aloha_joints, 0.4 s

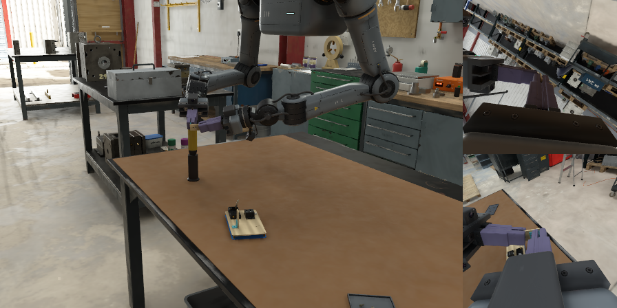R joints -13 19 -15 110 -44 -14 13, 401 -20 283, 47 80 -37, 86 -51 -1, 2. L joints -33 3 -16 114 -19 -9 14, 375 15 278, 78 -57 -25, 47 81 -36, 3. Torso joints 627. Base. Camera 944 1218 594, -47 -84 -29, -87 49 1
[-0.568, 0.055, -0.277, 1.995, -0.328, -0.162, 0.238, 0.03, -0.222, 0.324, -0.261, 1.927, -0.763, -0.245, 0.232, 0.02, 0.627, 0.000, 0.000, 0.000]

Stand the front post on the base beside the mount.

[-0.568, 0.055, -0.277, 1.995, -0.328, -0.162, 0.238, 0.00, -0.221, 0.324, -0.261, 1.926, -0.764, -0.243, 0.233, 0.15, 0.627, 0.000, 0.000, 0.000]
